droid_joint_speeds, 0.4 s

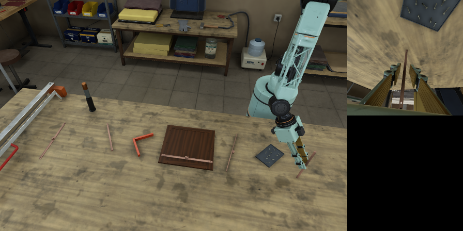R joints 54 30 130 76 39 -147, 552 -376 130, 57 24 -78, -39 92 0, 34. Torso joints 10. Base. Camera 854 -1258 1120, -64 32 -70, 45 89 0

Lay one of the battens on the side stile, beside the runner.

[-0.33, -0.12, -0.21, -1.20, -0.34, 1.47, 0.81, 0.000, 0.000, 0.000, 0.000]
